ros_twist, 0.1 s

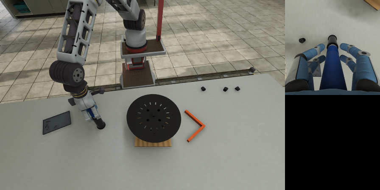R 890 -267 140, 1 -1 -100, 94 34 0, 39, tips 18 -27 147, 18 27 146, -18 28 146, -18 -28 146. Base. Camera 1235 -56 672, -62 6 -78, 13 99 -3

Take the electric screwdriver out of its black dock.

twist: {linear: {x: 0.000, y: 0.000, z: 0.000}, angular: {x: 0.00, y: 0.00, z: 0.00}}
gripper: {position: 0.030}
thumb: {thumb_x: 0.000, thumb_y: 0.013, thumb_z: 0.000}
index: {index_x: 0.000, index_y: -0.018, index_z: 0.000}
middle: {middle_x: 0.000, middle_y: -0.011, middle_z: 0.000}
ring: {ring_x: 0.000, ring_y: 0.009, ring_z: 0.000}
cmd_vel: {linear: {x: 0.000, y: 0.000}, angular: {z: 0.00}}
